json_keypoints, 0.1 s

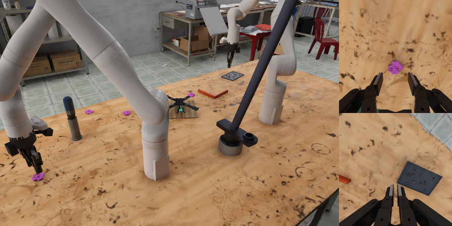R 528 -510 878, 0 1 -100, 58 -82 -1, 7. L 272 713 824, 0 0 -100, -95 -31 1, 55. Camera -542 664 1433, 72 -47 -52, -55 -84 0
{"right": {"points": [528.3, -510.5, 998.4, 520.2, -498.4, 878.5, 536.0, -520.6, 878.3]}, "left": {"points": [272.1, 713.4, 944.0, 236.1, 701.3, 824.2, 307.0, 724.9, 823.8]}}

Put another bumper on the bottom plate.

{"right": {"points": [540.7, -556.7, 998.9, 530.5, -545.4, 879.0, 550.1, -566.3, 878.8]}, "left": {"points": [271.9, 713.1, 944.3, 236.0, 701.1, 824.5, 306.9, 724.6, 824.1]}}
